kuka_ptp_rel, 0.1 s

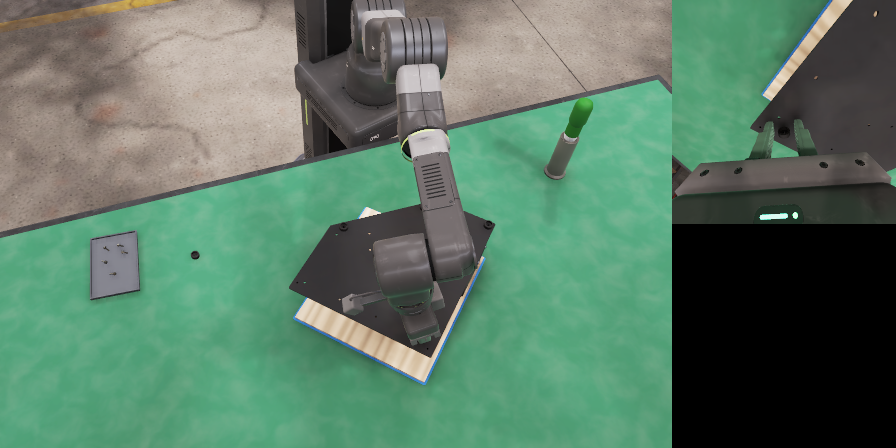R joints 28 65 25 14 92 -100, 694 -346 140, 7 23 -97, -95 31 1, 29. Torso joints 380. Camera 996 -699 1057, -49 31 -81, 53 85 0

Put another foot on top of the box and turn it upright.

PTP_REL {A1 0.04, A2 0.07, A3 -0.10, A4 0.05, A5 0.01, A6 0.47}
GRIP(10.5)
